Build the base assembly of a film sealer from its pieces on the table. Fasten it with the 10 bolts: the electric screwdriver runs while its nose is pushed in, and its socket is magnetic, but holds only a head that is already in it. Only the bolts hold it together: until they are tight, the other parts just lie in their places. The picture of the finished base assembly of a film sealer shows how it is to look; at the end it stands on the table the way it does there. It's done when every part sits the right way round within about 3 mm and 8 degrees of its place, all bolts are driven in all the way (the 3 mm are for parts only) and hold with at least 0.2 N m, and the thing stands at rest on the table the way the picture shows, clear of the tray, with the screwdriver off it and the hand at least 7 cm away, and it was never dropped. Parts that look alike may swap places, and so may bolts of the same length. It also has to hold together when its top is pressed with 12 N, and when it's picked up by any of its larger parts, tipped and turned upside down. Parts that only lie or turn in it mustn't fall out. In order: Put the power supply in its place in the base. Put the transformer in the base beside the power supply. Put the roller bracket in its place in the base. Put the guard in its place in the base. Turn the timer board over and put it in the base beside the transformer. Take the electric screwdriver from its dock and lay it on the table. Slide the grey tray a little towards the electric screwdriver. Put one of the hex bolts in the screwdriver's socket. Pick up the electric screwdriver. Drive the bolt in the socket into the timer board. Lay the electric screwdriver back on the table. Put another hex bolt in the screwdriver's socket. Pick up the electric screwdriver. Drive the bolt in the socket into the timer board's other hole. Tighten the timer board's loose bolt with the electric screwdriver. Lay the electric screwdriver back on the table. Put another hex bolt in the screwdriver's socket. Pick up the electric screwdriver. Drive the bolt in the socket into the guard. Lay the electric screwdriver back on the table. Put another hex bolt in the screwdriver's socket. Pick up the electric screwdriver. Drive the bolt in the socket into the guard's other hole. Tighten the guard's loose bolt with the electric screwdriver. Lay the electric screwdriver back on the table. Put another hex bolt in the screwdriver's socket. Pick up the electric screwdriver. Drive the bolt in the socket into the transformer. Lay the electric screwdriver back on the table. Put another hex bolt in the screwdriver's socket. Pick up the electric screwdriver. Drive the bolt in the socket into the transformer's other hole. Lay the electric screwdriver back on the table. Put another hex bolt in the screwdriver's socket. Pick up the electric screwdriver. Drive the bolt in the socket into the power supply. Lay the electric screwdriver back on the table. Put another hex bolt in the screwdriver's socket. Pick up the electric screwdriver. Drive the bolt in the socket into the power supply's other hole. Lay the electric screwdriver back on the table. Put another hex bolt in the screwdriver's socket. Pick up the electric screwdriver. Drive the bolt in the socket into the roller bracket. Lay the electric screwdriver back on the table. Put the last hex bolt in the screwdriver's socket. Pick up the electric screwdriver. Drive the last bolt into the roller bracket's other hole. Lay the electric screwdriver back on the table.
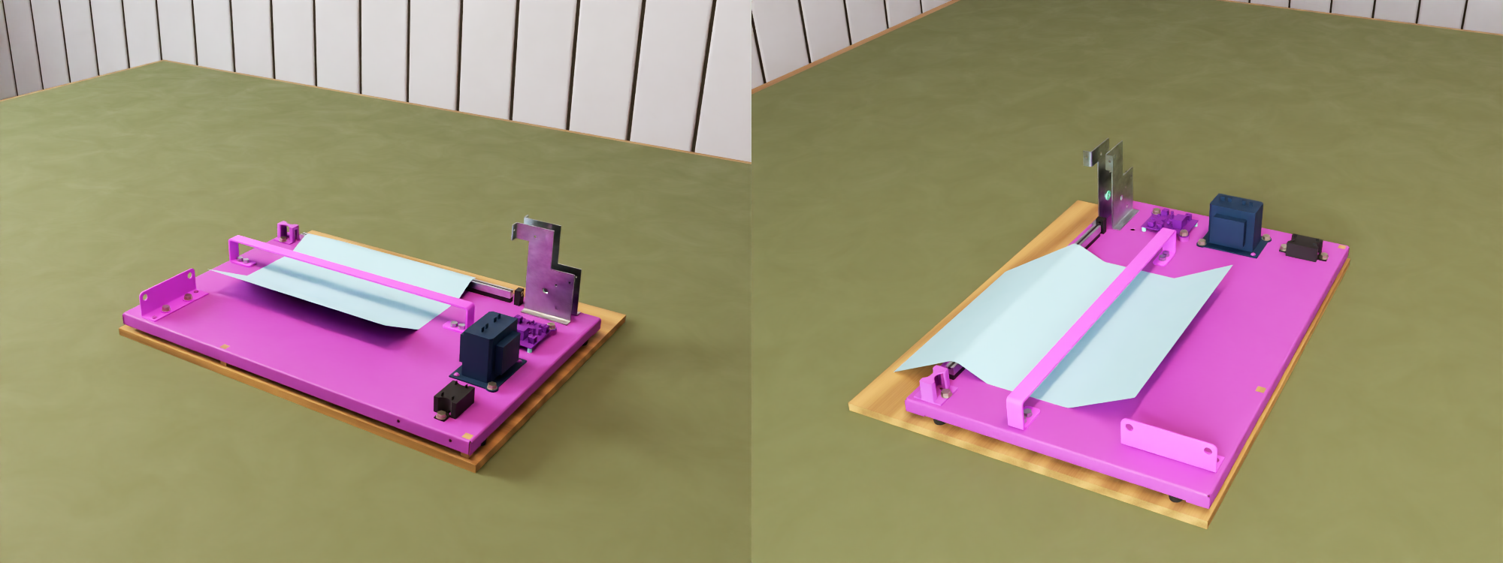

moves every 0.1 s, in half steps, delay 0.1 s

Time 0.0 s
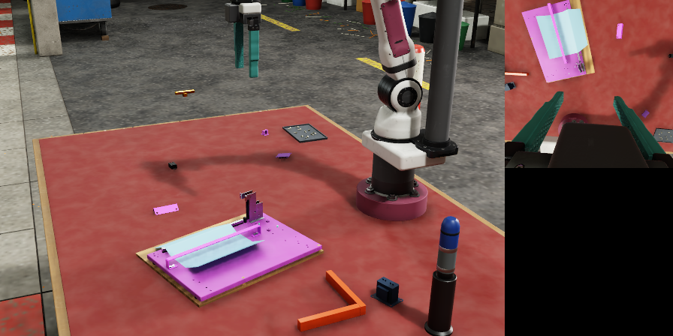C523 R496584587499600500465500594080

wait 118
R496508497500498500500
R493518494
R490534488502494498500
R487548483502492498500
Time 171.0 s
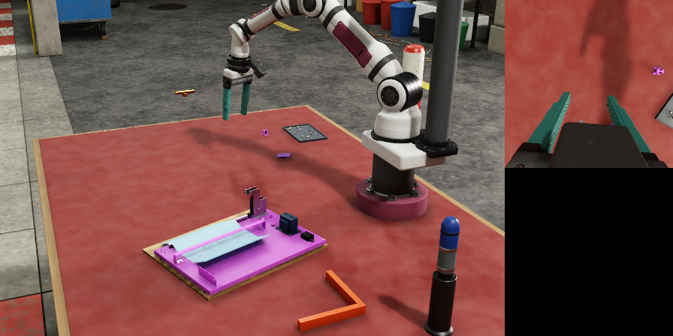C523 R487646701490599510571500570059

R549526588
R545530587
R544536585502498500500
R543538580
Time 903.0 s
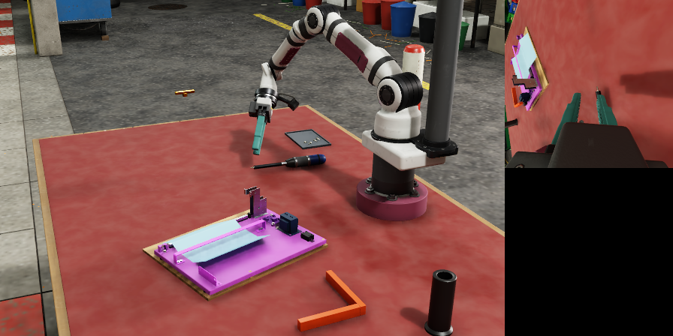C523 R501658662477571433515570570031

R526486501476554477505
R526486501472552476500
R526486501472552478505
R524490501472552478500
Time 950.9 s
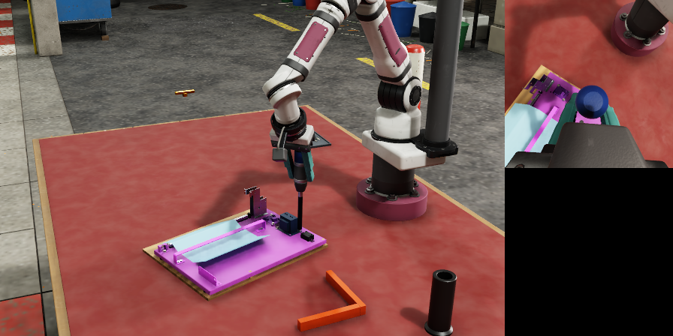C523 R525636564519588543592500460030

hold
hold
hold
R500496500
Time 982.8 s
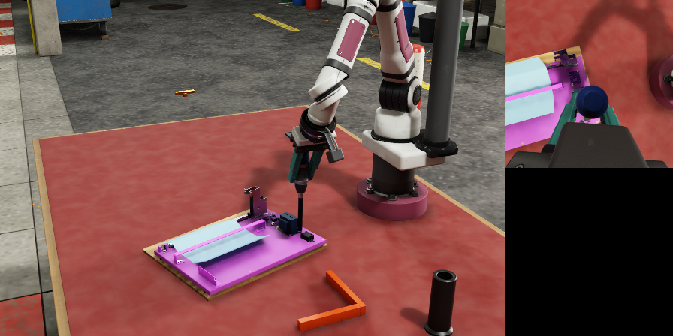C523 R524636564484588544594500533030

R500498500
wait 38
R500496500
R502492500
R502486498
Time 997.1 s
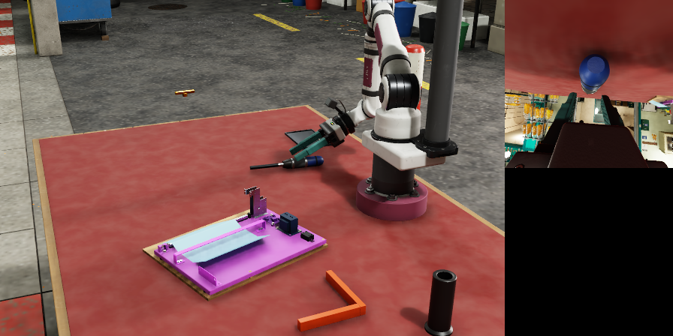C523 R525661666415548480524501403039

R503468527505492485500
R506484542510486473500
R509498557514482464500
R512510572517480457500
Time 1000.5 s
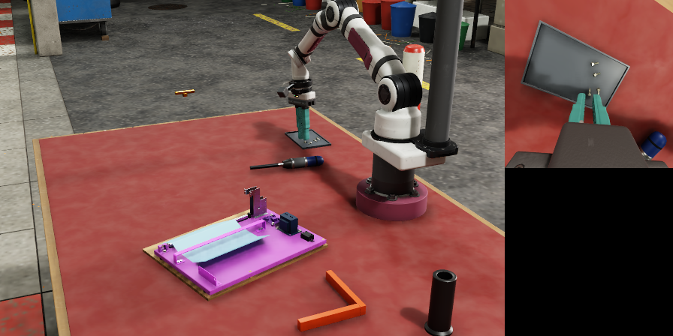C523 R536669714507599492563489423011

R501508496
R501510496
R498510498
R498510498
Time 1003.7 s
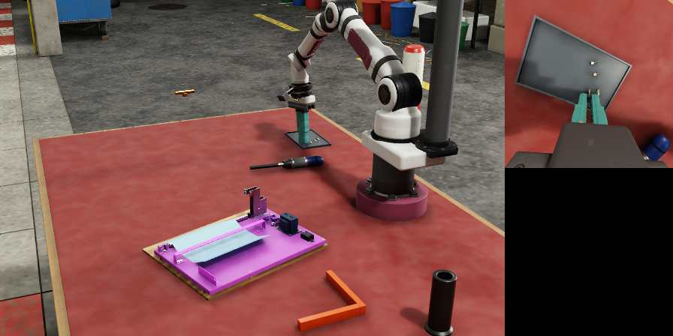C523 R536671713507599492564490424006

R499488504500484502500
R498488508502474502500
R497490514503464505500
R495494515503456505500
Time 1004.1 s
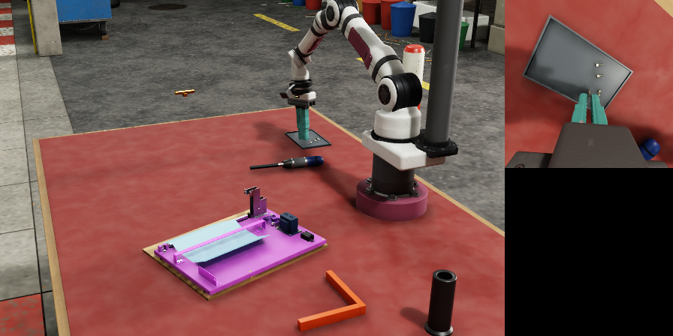C523 R536669715506600494577492437006

R495498515503450507500
R497500516503448507500
R497500516503450507500
R497502516503456505500
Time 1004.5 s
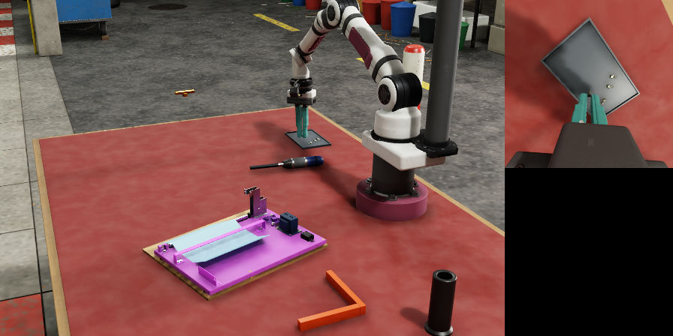C523 R535668718503600498595497469006

R498506512503464505500
R498510508502474502500
R499510504502484502500
R500510502500492502500
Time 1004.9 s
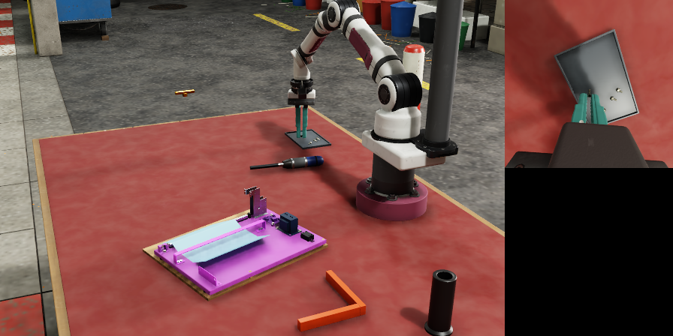C523 R535670720501600500599499489006

R500508502
R500506502
hold
R500502500
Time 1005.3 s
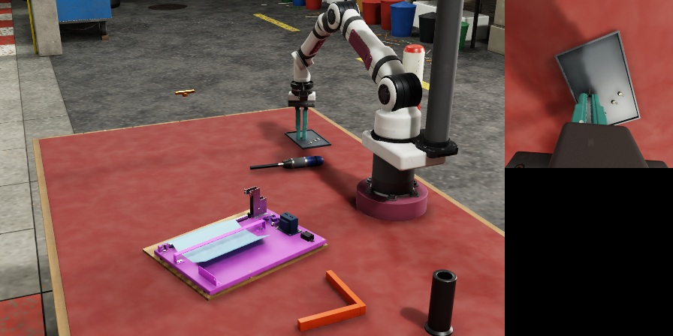C523 R535671720501600499600499490006

hold
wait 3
R500500500500500500505
hold
hold
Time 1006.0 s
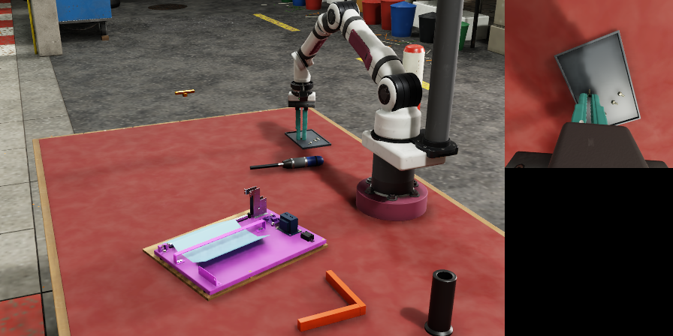C523 R535671720500600499599499490011

hold
hold
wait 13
R500498500
R500496500
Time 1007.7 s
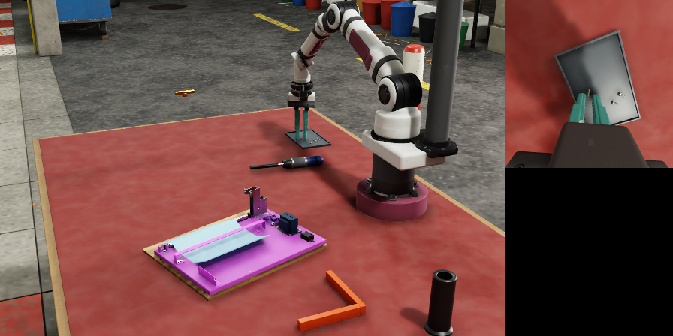C523 R535671720500600499599499490011

R500494502
R503488505
R504484509
R502486511
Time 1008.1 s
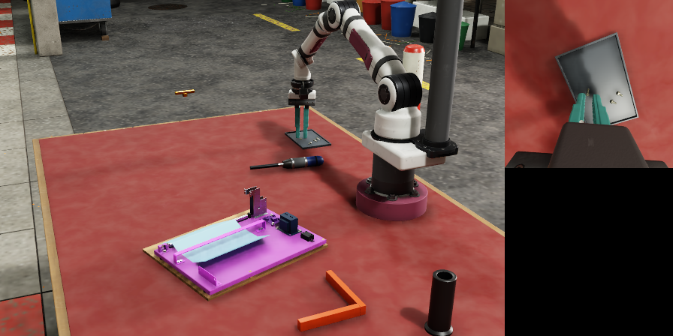C523 R535669721500600499600499490011

R500492512
R501498515502500500500
R501502513502500500503
R498504508
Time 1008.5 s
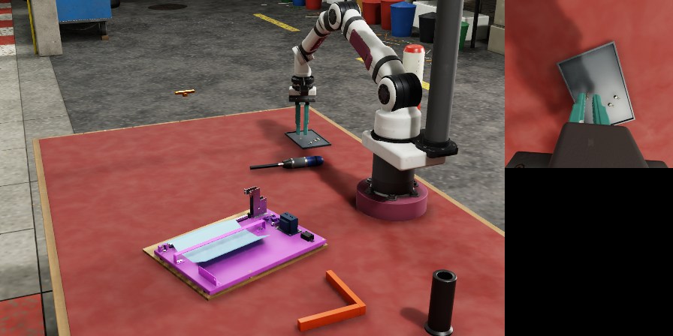C523 R536668724500600500599500490011

R500504502
R500504500500500498495
hold
R500500500500500500500
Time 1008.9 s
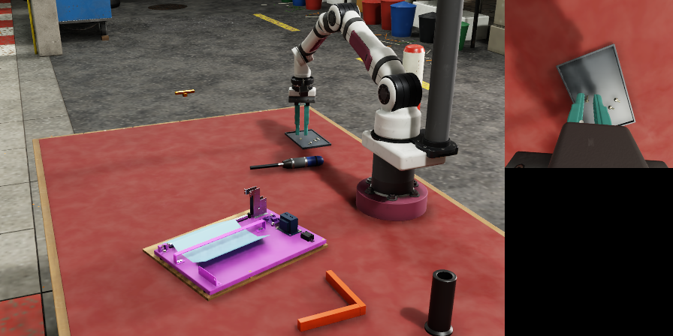C523 R535669724501600500599499490008

hold
hold
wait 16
R498502500500504500500
R498506502500506500500
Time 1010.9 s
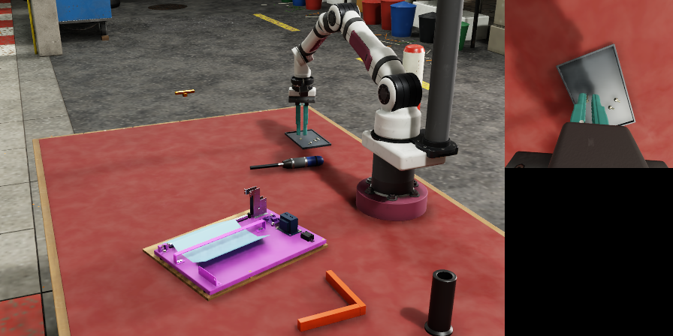C523 R535669724501600500599499488009

R498510502500510500500
R500512502500512500500
R500512502500510500500
R500510500500506500500
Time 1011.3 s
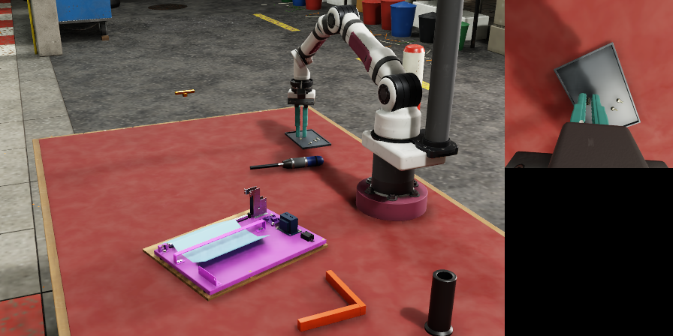C523 R535671724501600500598499482009

R500506500
hold
hold
R500500500
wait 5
R500500500500500500497
hold
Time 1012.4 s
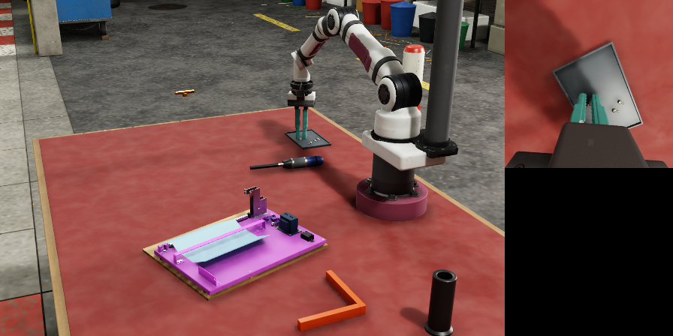C523 R535672724501600500598499481009

hold
hold
hold
hold
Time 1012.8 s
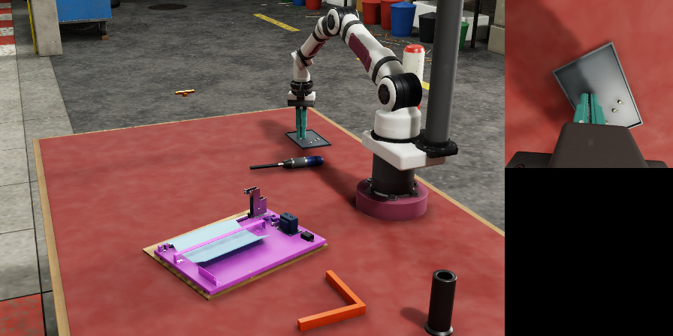C523 R535672724501600500598499481003

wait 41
R500500500500500500497
R500496500
R498492500500498500500
R493484493502492500500
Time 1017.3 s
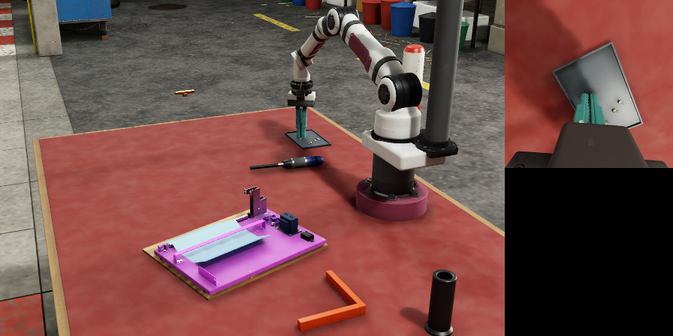C523 R535671724501600500598499481002

R487476483502484500500
R475470470504474503500
R463466460504464503500
R449466449505452503500
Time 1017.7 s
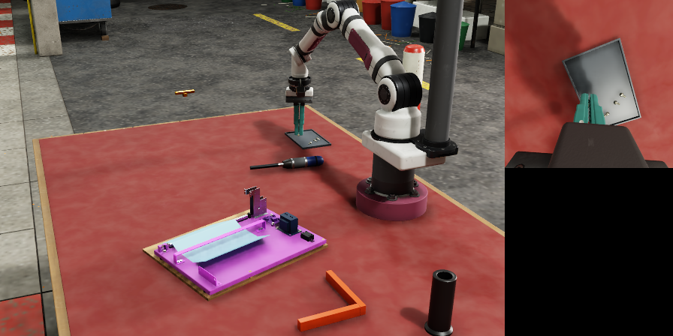C523 R531666720499600503600501495002

R441468439505442503500
R440474433505438505500
R443480429505436505500
R446486426507436506500
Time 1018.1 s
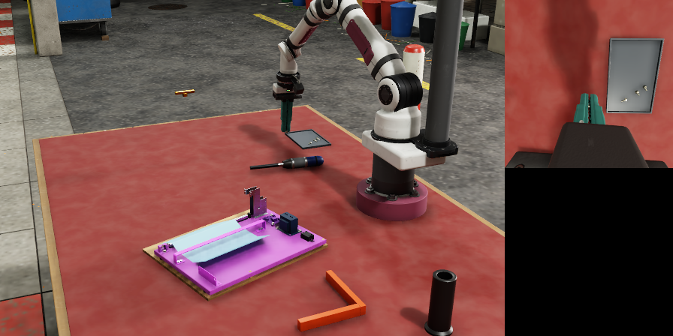C523 R519660707495600507593502537002

R446488426507436504500
R448492424505436503500
R449496422505436505500
R451502422505436505500
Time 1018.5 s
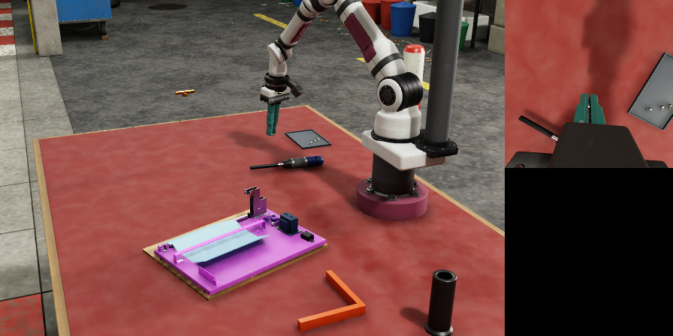C523 R508658691489599510566500575002

R453508423507436506500
R455514423507436506500
R459518422507436506500
R461520422505438505500
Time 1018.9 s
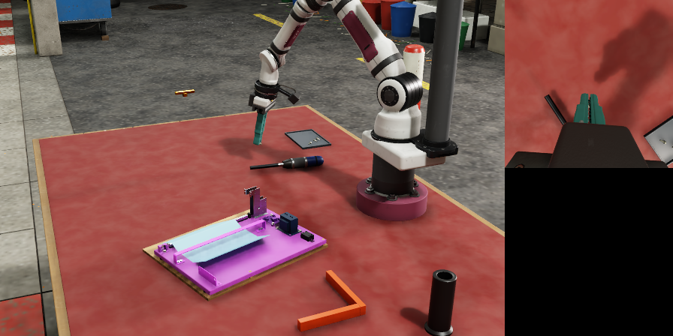C523 R499660675481598509526496597002

R464520427505442505500
R470522439505450503500
R479526453504460503500
R488526469502472502500
